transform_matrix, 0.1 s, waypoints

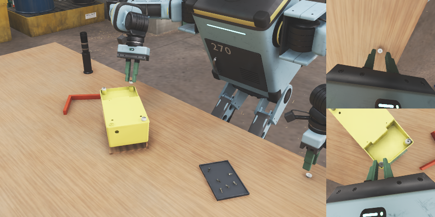R 482 -189 148, 37 22 -90, 51 -86 0, 16. L 348 457 49, -1 0 -100, -100 -1 1, 28. Base. Camera 1160 668 656, -61 -61 -51, -71 70 0
right matrix: 0.778 0.506 0.372 0.482 0.458 -0.862 0.215 -0.189 0.430 0.003 -0.903 0.148; gripper: 0.016
left matrix: 0.006 -1.000 -0.007 0.348 -1.000 -0.006 -0.001 0.457 0.001 0.007 -1.000 0.049; gripper: 0.028
base: 0.000 0.000 0.000

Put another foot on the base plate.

right matrix: 0.778 0.502 0.377 0.482 0.451 -0.865 0.221 -0.189 0.437 -0.002 -0.900 0.141; gripper: 0.011
left matrix: 0.004 -1.000 -0.005 0.348 -1.000 -0.003 -0.014 0.457 0.014 0.005 -1.000 0.049
